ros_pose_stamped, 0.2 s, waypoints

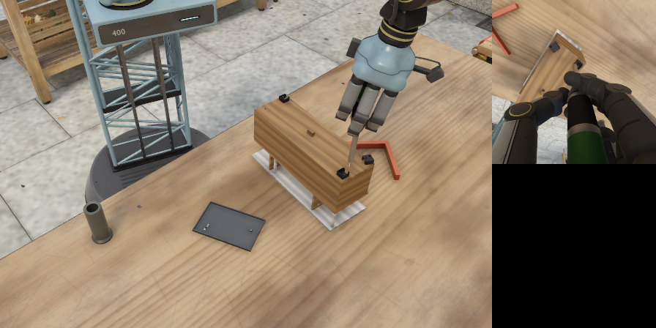R 817 287 1067, -8 -17 -98, 74 -67 6, 20, tips 0 -17 176, 30 -6 173, 0 26 178, -30 -5 174. Base. Camera 1377 -184 1638, -65 28 -71, 39 92 0
pose: {position: {x: 0.8171, y: 0.2869, z: 1.0673}, orientation: {x: 0.911, y: 0.401, z: -0.069, w: 0.062}}
gripper: {position: 0.0199}
thumb: {thumb_x: 0.0000, thumb_y: -0.0168, thumb_z: 0.1758}
index: {index_x: 0.0303, index_y: -0.0058, index_z: 0.1735}
middle: {middle_x: 0.0000, middle_y: 0.0263, middle_z: 0.1785}
ring: {ring_x: -0.0303, ring_y: -0.0052, ring_z: 0.1739}
base: {forward: 0.0000, left: 0.0000, turn_left: 0.000}

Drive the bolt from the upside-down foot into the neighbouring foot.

pose: {position: {x: 0.8181, y: 0.2791, z: 1.0630}, orientation: {x: 0.920, y: 0.381, z: -0.070, w: 0.061}}
gripper: {position: 0.0050}
thumb: {thumb_x: 0.0000, thumb_y: -0.0046, thumb_z: 0.1708}
index: {index_x: 0.0303, index_y: -0.0059, index_z: 0.1735}
middle: {middle_x: 0.0000, middle_y: 0.0048, middle_z: 0.1699}
ring: {ring_x: -0.0303, ring_y: -0.0047, ring_z: 0.1737}
